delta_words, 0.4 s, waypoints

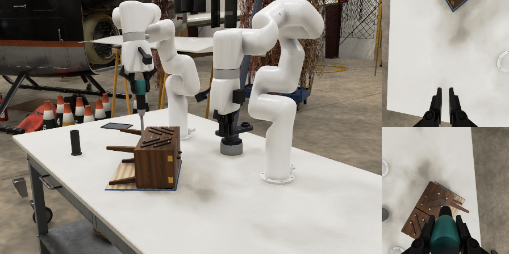R -177 265 1450, 10 98 -16, -88 1 -48, 36. L 98 355 1229, 0 100 -1, 62 1 78, 12. Camera 635, 0 27 96, 100 2 0

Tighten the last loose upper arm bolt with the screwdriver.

R right 3 up 4 away 26 tipaway 0 close 9 L right 0
